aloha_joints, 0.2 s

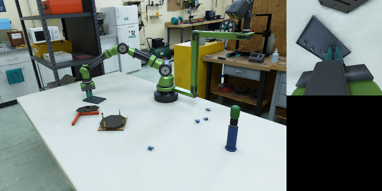R joints 47 56 7 64 -27 71 -135, 403 -382 15, -1 -1 -100, 97 -24 0, 11. Camera 946 965 590, -56 -73 -38, -77 63 -6
[0.816, 0.985, 0.118, 1.116, -0.467, 1.231, -2.355, 0.11]

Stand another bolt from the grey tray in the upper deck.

[0.816, 0.985, 0.118, 1.116, -0.467, 1.231, -2.355, 0.07]
